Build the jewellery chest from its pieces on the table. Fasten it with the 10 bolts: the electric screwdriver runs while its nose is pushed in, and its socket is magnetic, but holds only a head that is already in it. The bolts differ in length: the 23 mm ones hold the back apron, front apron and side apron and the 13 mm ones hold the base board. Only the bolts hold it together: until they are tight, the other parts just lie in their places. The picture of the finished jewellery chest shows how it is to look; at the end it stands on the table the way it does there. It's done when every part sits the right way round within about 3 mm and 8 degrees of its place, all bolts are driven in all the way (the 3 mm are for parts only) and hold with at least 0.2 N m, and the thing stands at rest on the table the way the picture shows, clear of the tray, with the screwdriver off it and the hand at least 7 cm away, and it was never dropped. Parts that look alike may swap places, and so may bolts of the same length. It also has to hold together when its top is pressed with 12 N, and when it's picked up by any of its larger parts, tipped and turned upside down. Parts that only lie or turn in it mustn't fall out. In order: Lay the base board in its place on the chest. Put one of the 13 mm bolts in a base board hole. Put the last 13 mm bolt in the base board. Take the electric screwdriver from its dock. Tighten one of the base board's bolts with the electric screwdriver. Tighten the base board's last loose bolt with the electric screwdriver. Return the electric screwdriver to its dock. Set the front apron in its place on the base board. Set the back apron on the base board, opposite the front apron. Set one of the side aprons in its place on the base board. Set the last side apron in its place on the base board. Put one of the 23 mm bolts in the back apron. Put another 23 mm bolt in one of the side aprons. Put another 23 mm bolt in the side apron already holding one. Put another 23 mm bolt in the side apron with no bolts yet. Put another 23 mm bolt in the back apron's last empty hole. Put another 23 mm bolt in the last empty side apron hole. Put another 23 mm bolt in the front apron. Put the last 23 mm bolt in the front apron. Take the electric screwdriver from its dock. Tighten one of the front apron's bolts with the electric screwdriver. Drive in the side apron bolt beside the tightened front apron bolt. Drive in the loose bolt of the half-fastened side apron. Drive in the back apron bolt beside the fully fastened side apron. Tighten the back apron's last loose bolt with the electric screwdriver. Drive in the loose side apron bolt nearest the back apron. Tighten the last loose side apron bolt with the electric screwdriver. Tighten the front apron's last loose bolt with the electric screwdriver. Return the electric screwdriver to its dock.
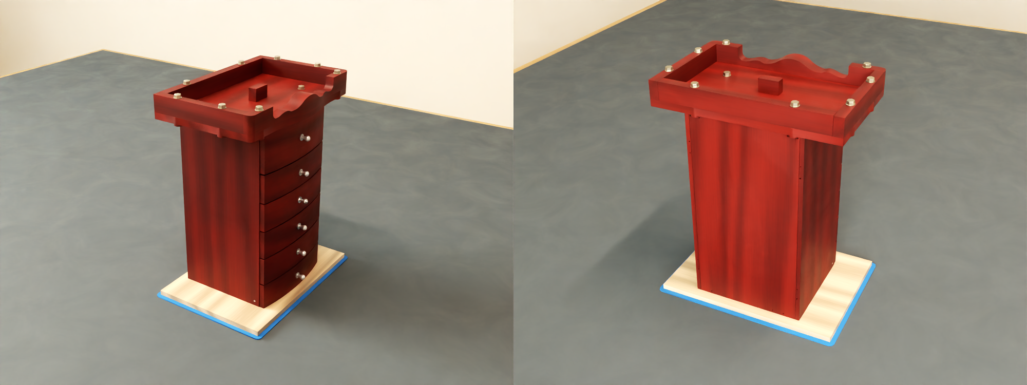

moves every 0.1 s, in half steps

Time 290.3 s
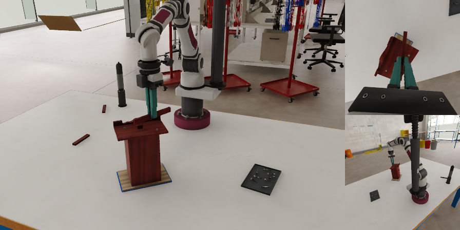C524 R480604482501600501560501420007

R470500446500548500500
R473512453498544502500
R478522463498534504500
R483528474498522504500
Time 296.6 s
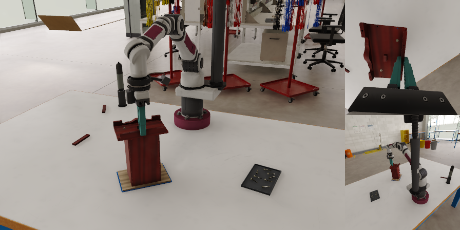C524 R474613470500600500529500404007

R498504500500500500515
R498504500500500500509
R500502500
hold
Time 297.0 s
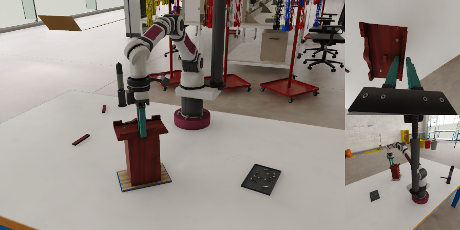C524 R473614470500600500529500404019

hold
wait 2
R500496500
R500490500
R500480500
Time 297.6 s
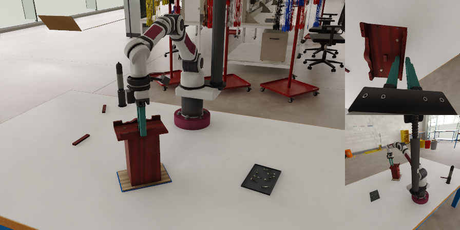C524 R473613470500600500529500404016

R500472500
R500474500
R500480500
R500490500
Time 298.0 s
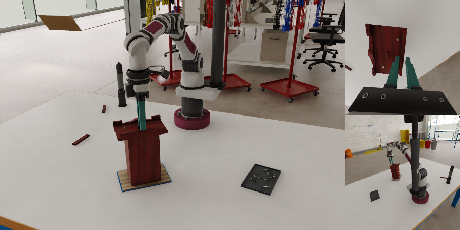C524 R474608470500600500529500404016

hold
hold
hold
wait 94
R500496502
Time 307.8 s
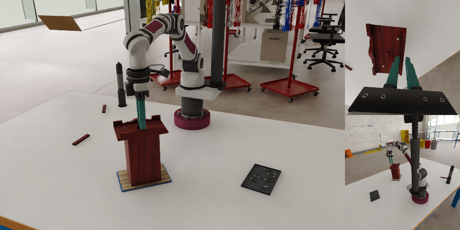C524 R473607470500600500529500404016

R499488506502498500500
R496480518504496498500
R489476545506490497500
R486476573509484493505
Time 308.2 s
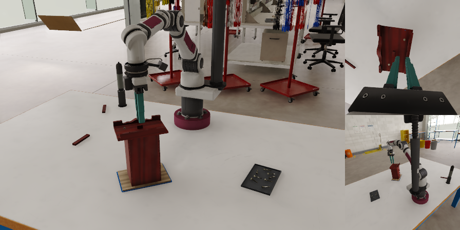C524 R472603476502600503533502406016

R481484595513480491500
R478494606517478492500
R477502612517476492500
R477506614517476492500
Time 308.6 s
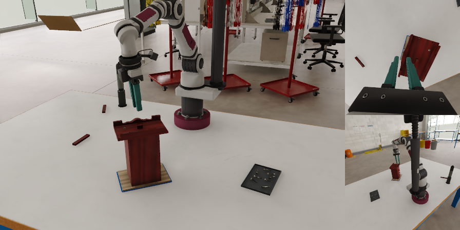C524 R468602498506599512548508413021

R475512614519474492500
R475520612521474494500
R475526612521474494503
R476530610521474494500
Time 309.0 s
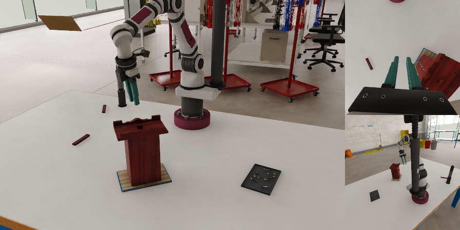C524 R462607520507597525563515424021

R476534610521474492500
R476538610521474492500
R478540608521474492497
R478542604521474492500
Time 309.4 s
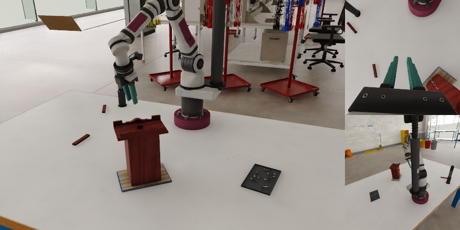C524 R458615542507592539577520439023

R479542602521474492500
R477542602519472492500
R477542602519472492500
R477544602519472492500
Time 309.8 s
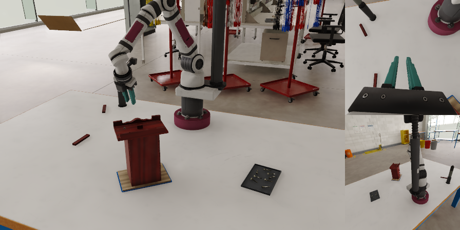C524 R453624563504586551588521457021

R479546602519472490500
R479546602517472490503
R479546602517472490500
R479548602517472490500
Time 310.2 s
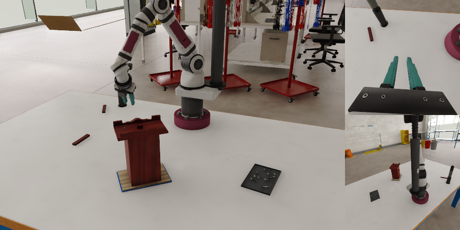C524 R449632581500580560595519474024

R477548602515472488500
R477546600513472487500
R477548598513472487500
R479548598511470487500
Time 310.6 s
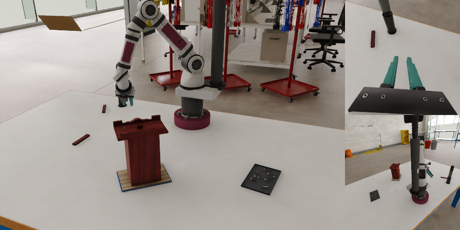C524 R444643605495574568599510496024

R480546592510472487505
R483542581507476489500
R486530557507482493500
R492518535504486496497
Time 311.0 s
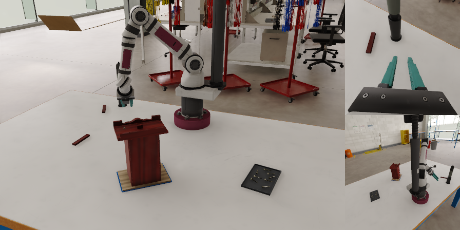C524 R440651620491571570599501511029

R496508516
hold
hold
hold
hold
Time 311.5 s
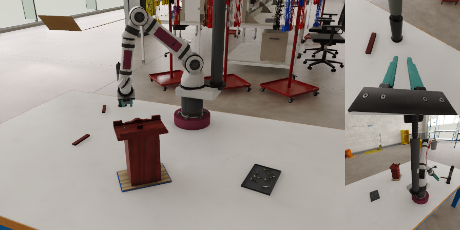C524 R440651621489571570599502513026

hold
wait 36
R496500502498500498500
R490500503494502497500
R477500506487504494500
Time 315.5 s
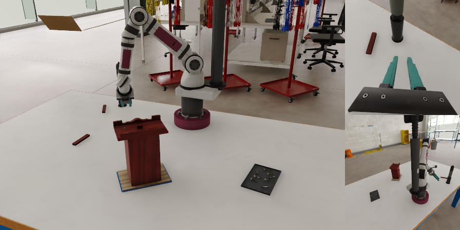C524 R439651621491573568599500512026

R463498506477504491500
R453496507469504490504
R449498506465502492500
R449500508464502494500
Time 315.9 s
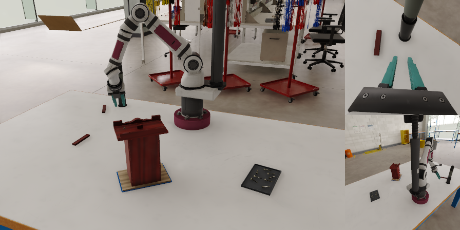C524 R429651623498586551599496510030

R449500508466500496500
R449504506468500498500
R451506507468500498500
R455510505466500498500
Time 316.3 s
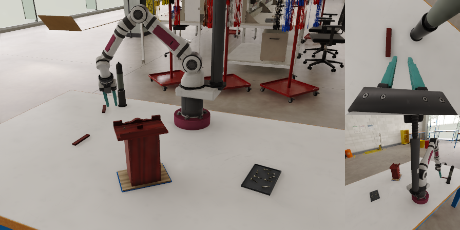C524 R420652624501595532599495510030

R457512505468498500500
R461514504470498503503
R463514504470498503500
R470516503473498503500
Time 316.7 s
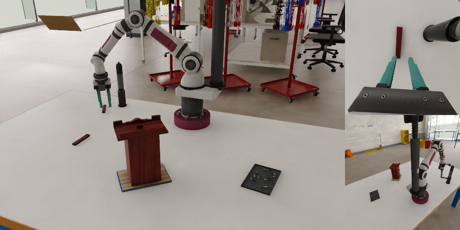C524 R411654625501600508599498512033

R476520501481500504496
R486524500488500503500
R494528499
R498526500
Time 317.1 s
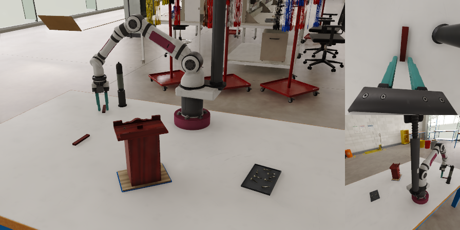C524 R409660625500600500599500512029

R500518500
R502510500
hold
hold
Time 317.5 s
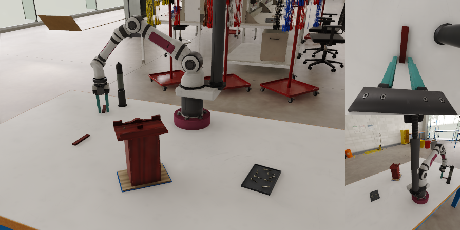C524 R409661625499600500599500512029

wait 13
R500500500500500500471
hold
hold
hold
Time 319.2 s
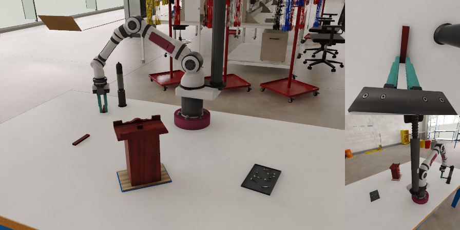C524 R409661625499600500599500512015

hold
hold
R500498500
R500492500
R498484500
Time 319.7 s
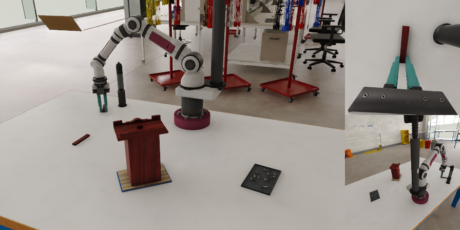C524 R409660625499600500599501512015

R498476500
R498470500
R500474500
R500482500
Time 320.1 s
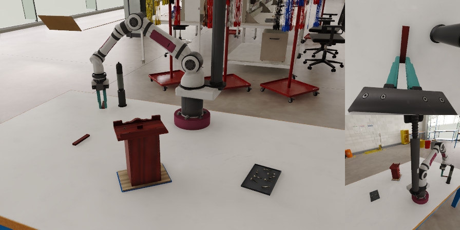C524 R409655625499600500599501512015

R500490500
hold
hold
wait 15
R500498500
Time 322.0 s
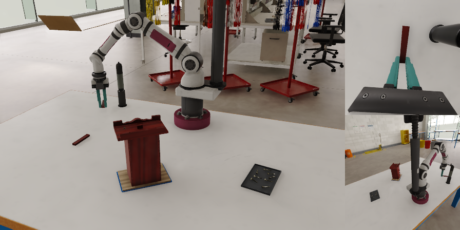C524 R409654625499600500599500512015

R500488496498502500500
R504474482496504498500
R513462459493508491500
R519456436488512485500
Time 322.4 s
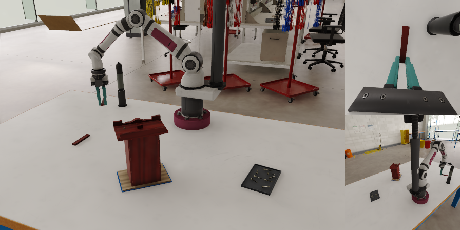C524 R410649620503600497600497508015

R524456414484518478500
R525456400481522476500
R528458396481522476500
R528458394479522473500
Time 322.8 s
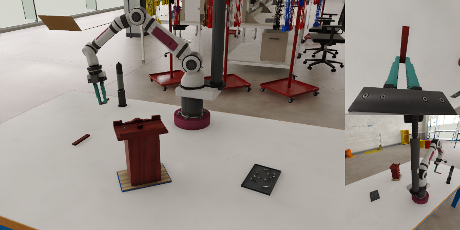C524 R415640600517597485598482495015

R528458394479522473500
R526456392479522473500
R528456394479522471500
R526456392479522471500
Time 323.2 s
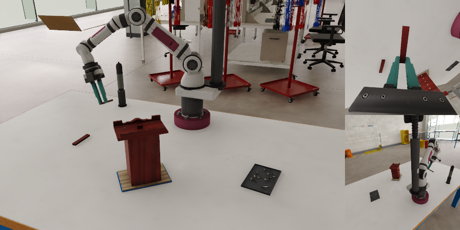C524 R421631579530590469591463483015

R526456394479520471500
R524454392479520470500
R524454392479520470500
R526454392479520468500
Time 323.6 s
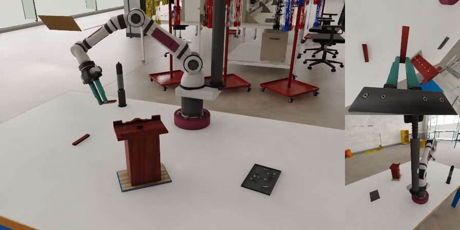C524 R426621557542578453579444477015

R526454394479520468500
R524456394479518468500
R524456394480518466500
R526456392480516466500
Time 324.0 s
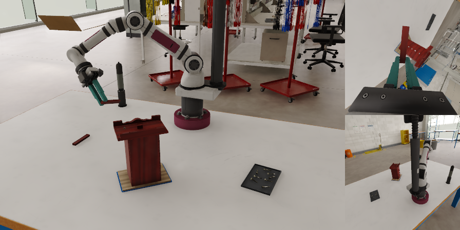C524 R431612536551560439561424477015

R526458392480516466500
R526462392480516464500
R526466394480514464500
R526470394480514464500
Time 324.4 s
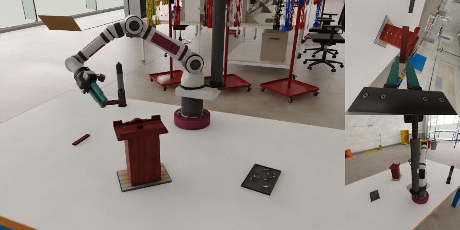C524 R437605514557538428539409483015

R526474394482514464500
R526478394482512464500
R528486394483510468500
R528492396485510472500
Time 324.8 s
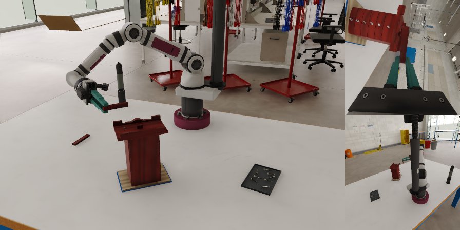C524 R442601493559516421515402491015

R527498400489510477500
R524504408490510481500
R521510420491508487500
R520514432493508489500
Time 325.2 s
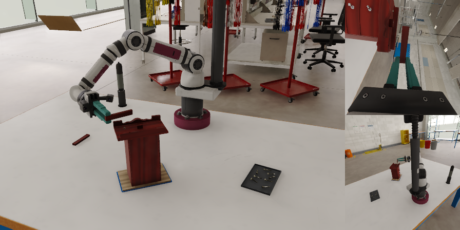C524 R447602475556504418503400497015

R516520449495508493500
R510524465496506496500
R506530481
R503532492
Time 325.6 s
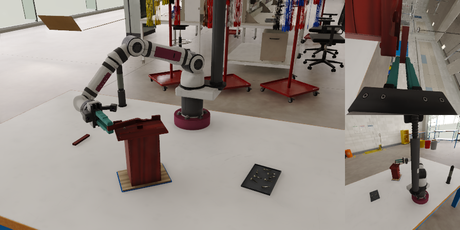C524 R449607469554501416500400499015

R500526498
R500518500
hold
hold
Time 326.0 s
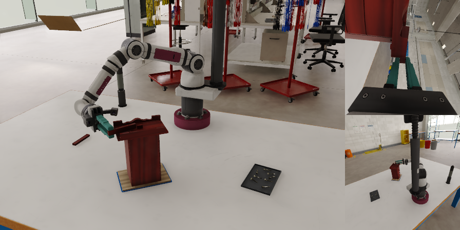C524 R450610469554501416500400499015

R500500500
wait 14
R500504502
R500506502
R498508504502502500500
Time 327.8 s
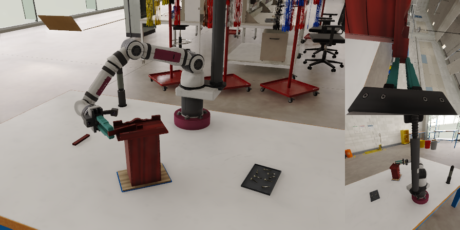C524 R449611469554501416500400499015

R498508504502502500514
R500506502500500500511
hold
R500500500500500500500
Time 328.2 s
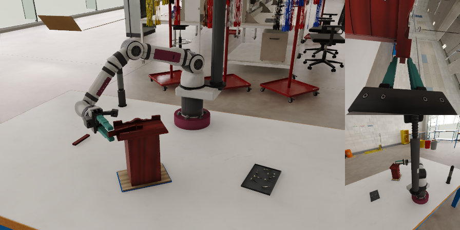C524 R449612469554501416500400499026

hold
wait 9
R500500502
R497500506
R493500511
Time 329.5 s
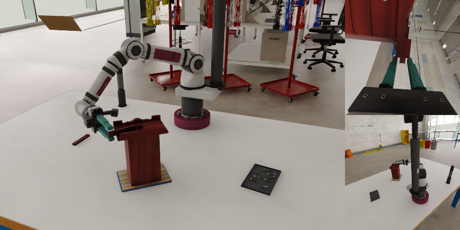C524 R449612470553501415500400499026

R490500515
R490496515
R492488513502500500500
R493476507508498505500
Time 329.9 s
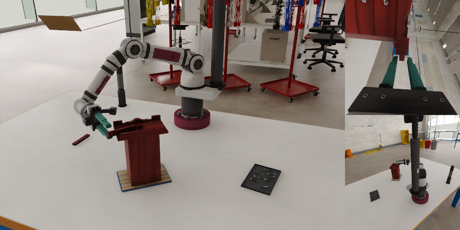C524 R447611473553502415500400498026

R496468502515496510503
R498470496530490521500
R501476492543488531494
R501484492554488538500
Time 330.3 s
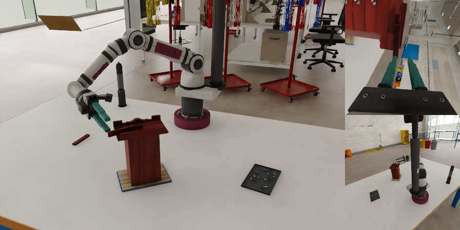C524 R447605472556525421515403480029

R501488494560492541492
R502490496562494543500
R508492501560496543500
R514498502560500541500
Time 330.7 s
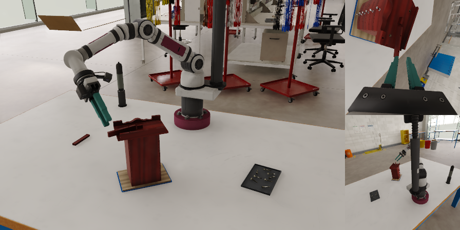C524 R448603471545570444542428445021

R520502504560504541497
R523506507556506538507
R527510507552508536500
R527514507547508533500
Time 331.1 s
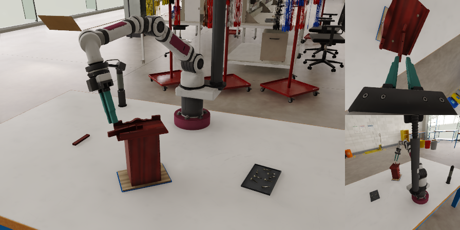C524 R452604472520595476554468422018

R527516509541508531500
R521520508533506526500
R515522506524504519503
R510526503513502510500
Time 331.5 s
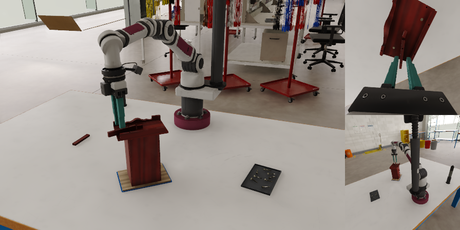C524 R457608473501600498553498415021

R506528503506502505496
R502524502
R500516500
R500508500
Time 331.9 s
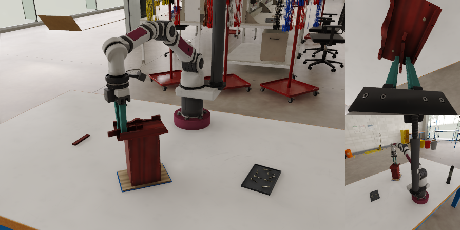C524 R457613473499600501552501415017

R500504500
hold
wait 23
R500500500500500500483
hold
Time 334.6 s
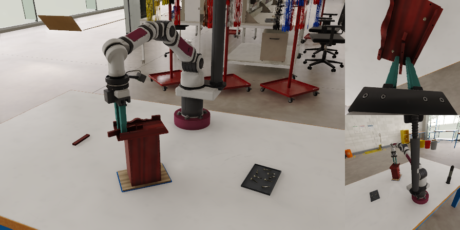C524 R457613473499600501552501415017

hold
hold
hold
hold
R500498500
